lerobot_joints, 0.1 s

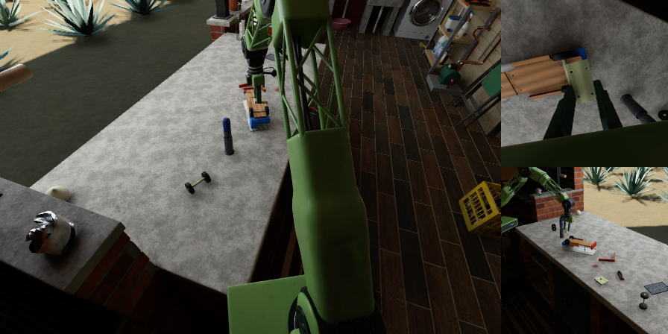R joints -2 45 85 -5 55 91, 943 18 163, -8 -8 -99, -99 -8 9, 31. Torso joints 580. Base. Head -8 48. Camera 18 184 740, 66 -9 -74, -14 -99 0
{"j1.pos": -2.4, "j2.pos": 44.6, "j3.pos": 84.8, "j4.pos": -5.3, "j5.pos": 55.2, "j6.pos": 90.8, "grip.pos": 30, "t1.pos": 580.0, "forward.pos": 0.0, "left.pos": 0.0, "turn_left.pos": 0.0, "pan.pos": -7.9, "tilt.pos": 48.0}

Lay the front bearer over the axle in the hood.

{"j1.pos": -4.2, "j2.pos": 46.7, "j3.pos": 83.8, "j4.pos": -15.0, "j5.pos": 51.0, "j6.pos": 102.1, "grip.pos": 0, "t1.pos": 580.0, "forward.pos": 0.0, "left.pos": 0.0, "turn_left.pos": 0.0, "pan.pos": -7.8, "tilt.pos": 48.0}
